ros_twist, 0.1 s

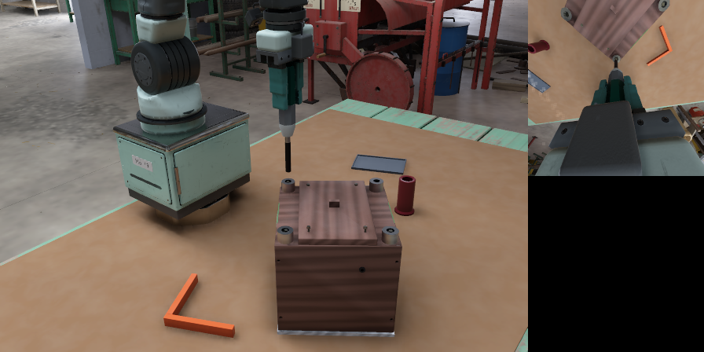R 363 -50 368, 0 1 -100, -2 -100 -1, 29. Camera 890 -694 634, -61 66 -45, 75 66 -4

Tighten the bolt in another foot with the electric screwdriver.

twist: {linear: {x: 0.000, y: -0.001, z: -0.021}, angular: {x: 0.00, y: 0.00, z: 0.00}}
gripper: {position: 0.000}
